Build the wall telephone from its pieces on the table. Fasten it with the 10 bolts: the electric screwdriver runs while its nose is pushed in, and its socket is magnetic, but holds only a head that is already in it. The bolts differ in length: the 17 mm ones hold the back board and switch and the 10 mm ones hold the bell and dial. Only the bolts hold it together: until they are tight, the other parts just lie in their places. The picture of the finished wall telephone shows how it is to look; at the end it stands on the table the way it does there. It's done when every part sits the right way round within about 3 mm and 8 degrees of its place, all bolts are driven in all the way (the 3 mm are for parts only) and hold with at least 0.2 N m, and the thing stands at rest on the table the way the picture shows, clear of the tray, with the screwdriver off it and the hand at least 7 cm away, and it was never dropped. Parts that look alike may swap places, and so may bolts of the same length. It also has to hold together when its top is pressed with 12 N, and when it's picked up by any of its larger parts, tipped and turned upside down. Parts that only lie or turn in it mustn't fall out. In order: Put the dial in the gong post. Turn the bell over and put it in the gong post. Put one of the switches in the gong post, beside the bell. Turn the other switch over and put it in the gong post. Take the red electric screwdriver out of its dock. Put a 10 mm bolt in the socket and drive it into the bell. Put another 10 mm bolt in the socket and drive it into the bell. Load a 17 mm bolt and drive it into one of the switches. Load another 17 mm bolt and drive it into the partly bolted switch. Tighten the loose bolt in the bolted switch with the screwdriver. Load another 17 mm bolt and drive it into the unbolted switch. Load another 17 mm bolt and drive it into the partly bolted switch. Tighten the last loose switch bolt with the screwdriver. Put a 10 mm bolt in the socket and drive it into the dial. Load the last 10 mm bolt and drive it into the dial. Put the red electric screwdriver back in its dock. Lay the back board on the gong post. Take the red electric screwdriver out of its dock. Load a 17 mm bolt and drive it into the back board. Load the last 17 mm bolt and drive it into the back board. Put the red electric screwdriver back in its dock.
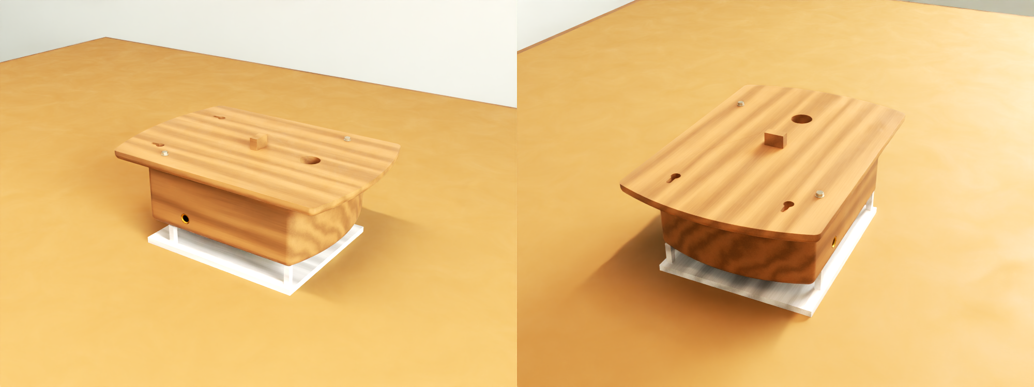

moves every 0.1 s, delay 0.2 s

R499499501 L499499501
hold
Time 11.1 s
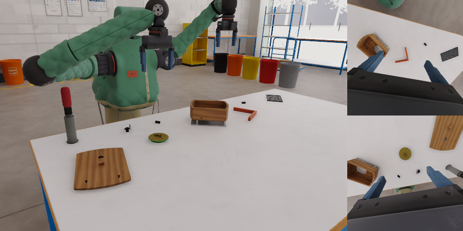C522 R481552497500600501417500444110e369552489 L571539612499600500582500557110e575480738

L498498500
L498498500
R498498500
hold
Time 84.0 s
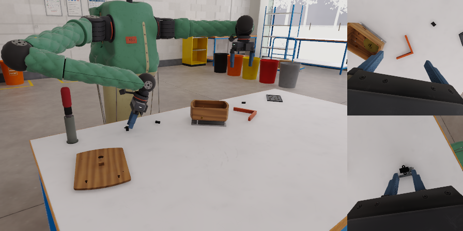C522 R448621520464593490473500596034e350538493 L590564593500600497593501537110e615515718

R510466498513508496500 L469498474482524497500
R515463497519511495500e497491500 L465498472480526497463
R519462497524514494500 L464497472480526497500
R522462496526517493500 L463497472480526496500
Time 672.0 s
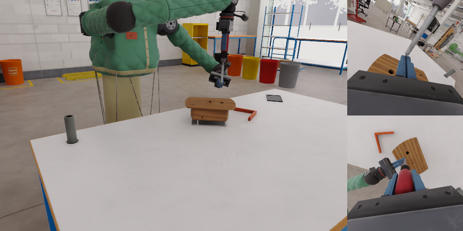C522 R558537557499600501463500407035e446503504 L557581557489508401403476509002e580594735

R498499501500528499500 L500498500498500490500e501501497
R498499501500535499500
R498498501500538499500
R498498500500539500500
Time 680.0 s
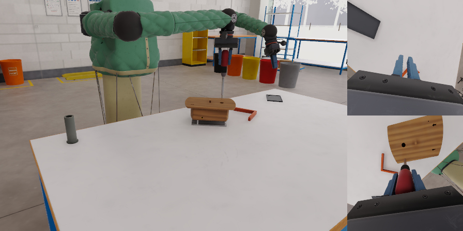C522 R561557569501600500400501509035e451511507 L651570626518592466502465406012e597495761

L515508523503482506500
L513510523503482506500
L512510522503483506500
L510512522503484505500
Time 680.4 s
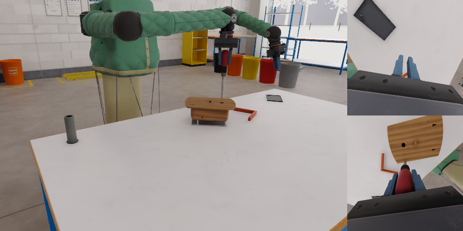C522 R561557569501600500400501509035e451511507 L659575636517595475532471410012e596491762

L509513522503484505500
L507513521502485505500
L506515522503485504500
L504516522503485504500
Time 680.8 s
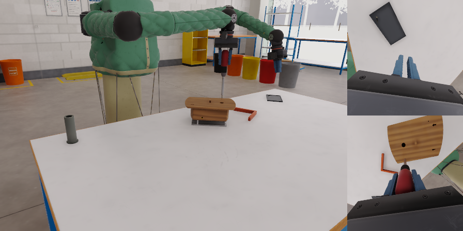C522 R561557569501600500400501509035e451511507 L664581645513598482556478420012e596489761

L503518521503486504500
L503519521503487504500
L502519521503487504500
L501520522503487504500
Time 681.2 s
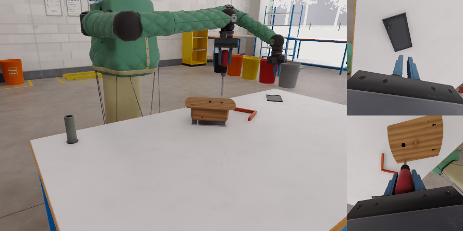C522 R561557569501600500400501509035e451511507 L667590655510599489574485434012e596488761

L500520521503488503500
L499521520503489503500
L499522520503489503500
L499522520503489502500
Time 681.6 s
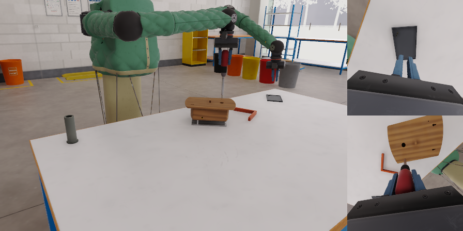C522 R561557569501600500400501509035e451511507 L668600664506600495586492449012e597489761

L498523520503490502500
L498523518503492502500
L498524516503493502500
L497522512502494501500
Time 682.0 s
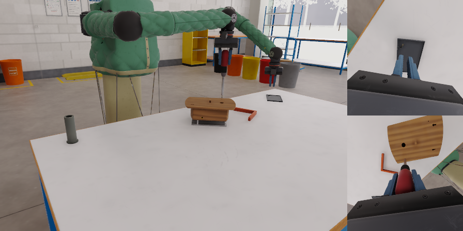C522 R561557569501600500400501509035e451511507 L668611673502600500593498463012e597491760

L498519508501496500500
L499512505
L498507502
L498502500
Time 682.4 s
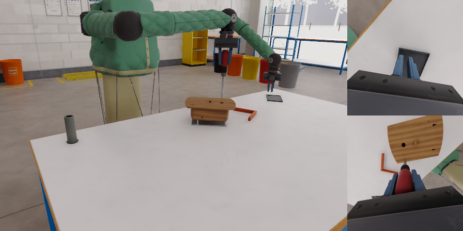C522 R561557569501600500400501509035e451511507 L667621677500600502595500470012e598497760

hold
L499497501
hold
hold
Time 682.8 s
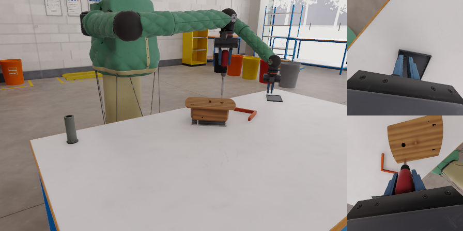C522 R561557569501600500400501509035e451511507 L667623677500600502595500470012e598500760

hold
hold
hold
hold
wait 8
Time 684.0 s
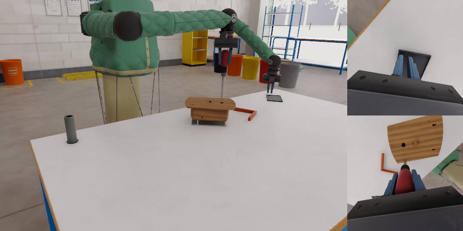C522 R561557569501600500400501509035e451511507 L667623677500600502595500470012e598500760

hold
hold
hold
hold
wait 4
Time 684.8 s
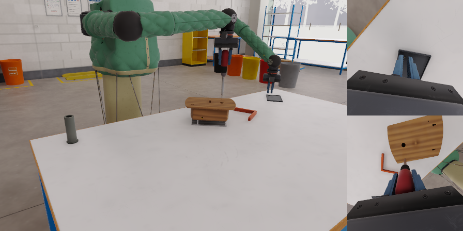C522 R561557569501600500400501509035e451511507 L667623677500600502595500470012e598500760

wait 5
R498498501 L498501501
R498499501 L498506501
R498500501 L498508501
R498501501 L498507500
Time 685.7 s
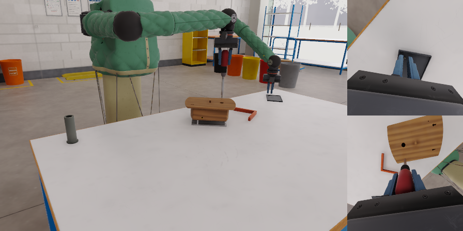C522 R561557569501600500400501509035e451511507 L667624677500600502595500470012e598500760

R498501501 L498504500
R499500501 L499502501
R499499501
hold
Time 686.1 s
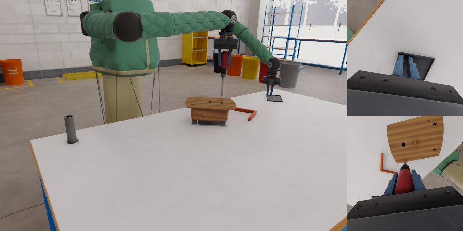C522 R561558570501600500400501509035e451511507 L667627677500600502595501470012e598504761

hold
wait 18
L498498501500500500488
R498499500
R498501500
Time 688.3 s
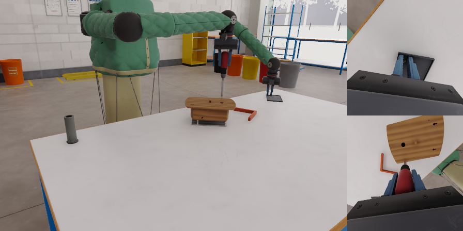C522 R561559570501600500400501509035e451512507 L667627677500600502595500470012e598504761

R499502500
R499502500
R498501501
R498500501
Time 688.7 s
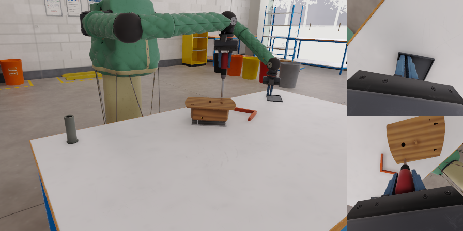C522 R561560569501600500400501509035e451512507 L667627677500600502595501470006e598504761

hold
L499498500
L500497500
L501496499500500499500
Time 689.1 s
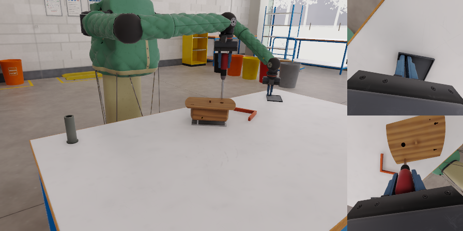C522 R561561570501600500400501509035e451513507 L667627677500600502595501470006e598504761

L503496498
L505497498
L504499498
L500500499500500500514
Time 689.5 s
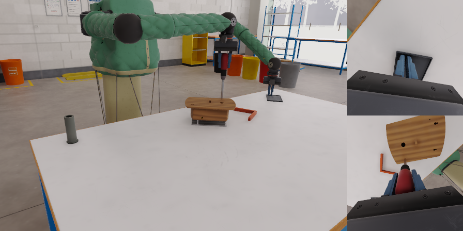C522 R561561570501600500400501509035e451513507 L669627677501600503595500470006e599506761

L499498500500500500506
hold
hold
hold
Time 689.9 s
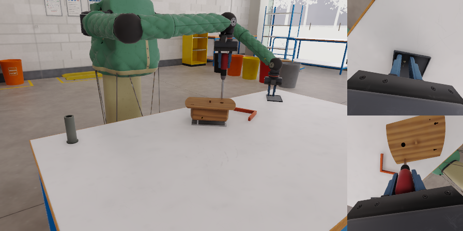C522 R561561570501600500400501509035e451513507 L670627676500600503595501470020e599509761

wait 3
L499497501
L499493501
L499489501
L498486501
L498486501
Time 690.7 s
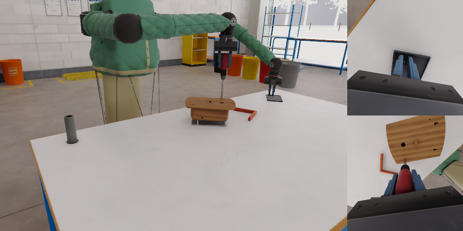C522 R561561570501600500400501509035e451513507 L670627676500600503595501470012e599508761

L498490501
hold
L499498501
hold
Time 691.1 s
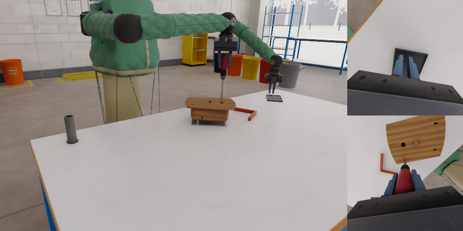C522 R561561570501600500400501509035e451513507 L670622676500600503595500470012e598504761

hold
hold
hold
hold
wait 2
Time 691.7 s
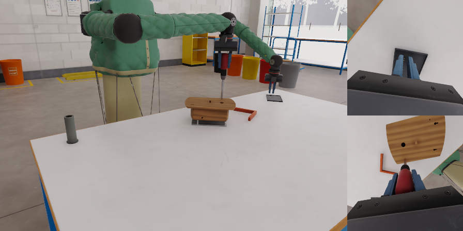C522 R561561570501600500400501509035e451513507 L670622676500600503595501470012e598504761

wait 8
L498497500
L498496500500502500500
L498495500500506500503
L497494499500512499500
L495495497500517499500
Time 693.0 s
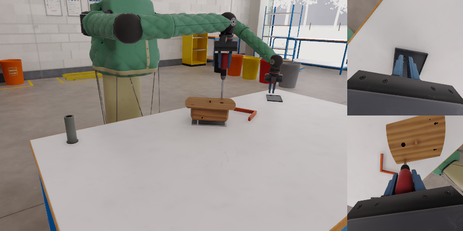C522 R561561570501600500400501509035e451513507 L670622676500600503595501468012e598504761

L494497496500522500495
L494499495499523500500
L495500496499521500500
L496500498500516500505
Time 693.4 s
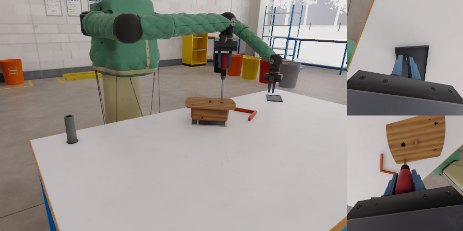C522 R561561570501600500400501509035e451513507 L668621674501600502582501443015e598503761

L496500499500511500500
L497499499500505500500
L498498500500502500500
hold
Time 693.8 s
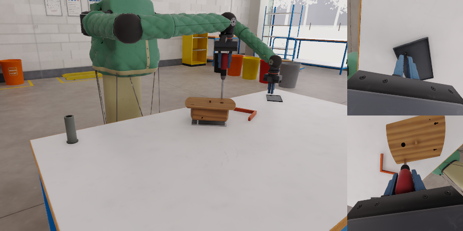C522 R561561570501600500400501509035e451513507 L667622673501600502568501427010e598505761

hold
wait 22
L499496500
L500492499
L503484497500502500540
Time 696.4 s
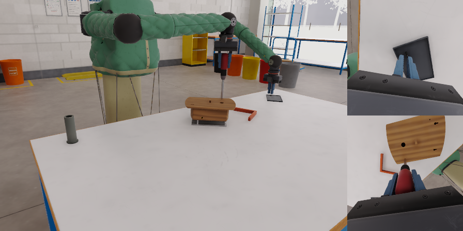C522 R561561570501600500400501509035e451513507 L667622672501600502568501426010e598505761

L507474492500505499540
L510467487500507499540
L511465485500507500540
L511468487500506500540
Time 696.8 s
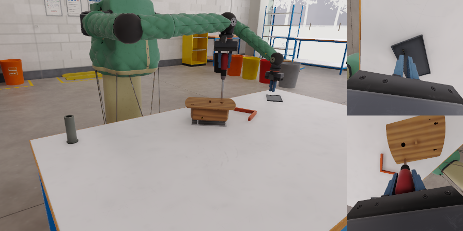C522 R561561570501600500400501509035e451513507 L669616670501600502565501424016e598505761

L508476492500505499540
L503486495500503499540
L500493499500501500540
L499496501500500500523
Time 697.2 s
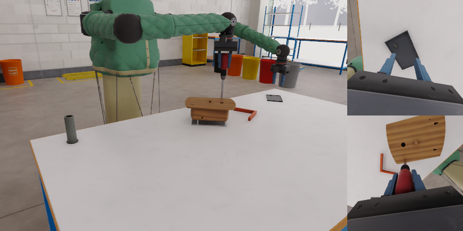C522 R561561570501600500400501509035e451513507 L674604664502600502558501418056e599511760

hold
hold
hold
hold
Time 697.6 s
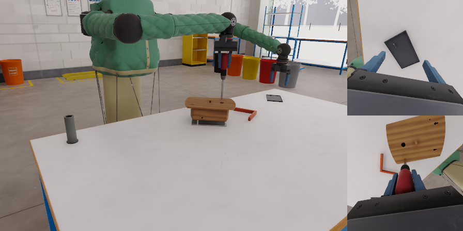C522 R561561570501600500400501509035e451513507 L675603664501600502557501418100e599512760

hold
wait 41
L497499502499499500500
L496502504500495500500
L495508506500489499460
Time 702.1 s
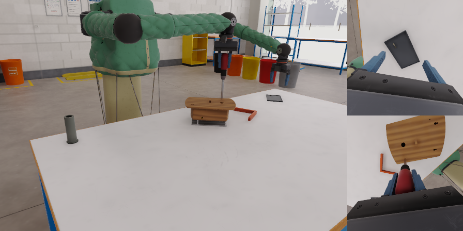C522 R561561570501600500400501509035e451513507 L675603664501600502557501418100e599512760

L493514508500482500460
L490520510500476500460
L489524511500471500460
L489525511500470500460
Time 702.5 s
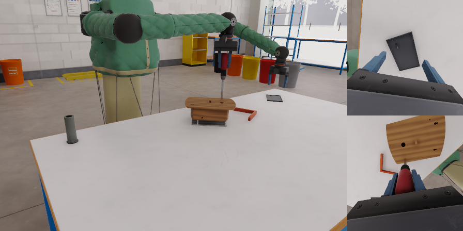C522 R561561570501600500400501509035e451513507 L673609666501600502573501432086e599510760

L490522509500474500460
L492516507500481500462
L494510505500488500500
L496504503500495500500
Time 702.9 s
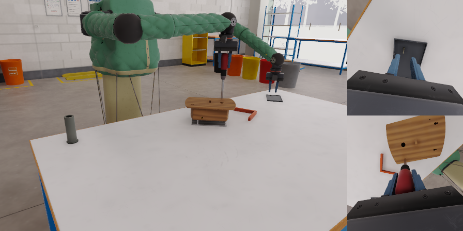C522 R561561570501600500400501509035e451513507 L669620670500600502594501467018e599509761

L498500502500498500500
hold
hold
hold
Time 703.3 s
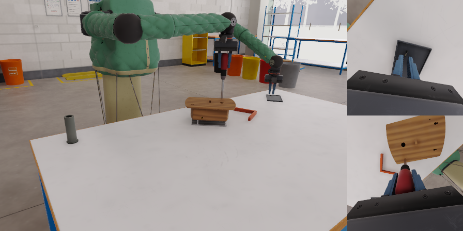C522 R561561570501600500400501509035e451513507 L668623671500600503597501475012e599509761

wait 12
L498499501
L498504501
L499507501
L499508501
L499506501
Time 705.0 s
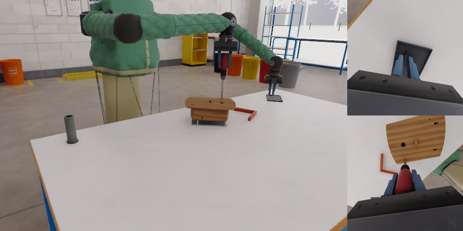C522 R561561570501600500400501509035e451513507 L668624671500600503597501475012e599511761

L498503501
L498500500
hold
hold
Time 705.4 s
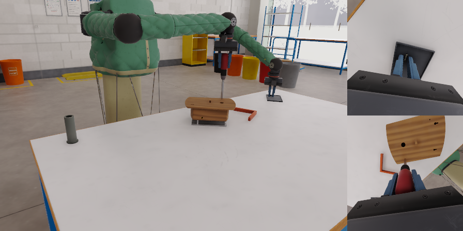C522 R561561570501600500400501509035e451513507 L668627671500600503597501475012e599514761

hold
hold
hold
L499498501500500500488
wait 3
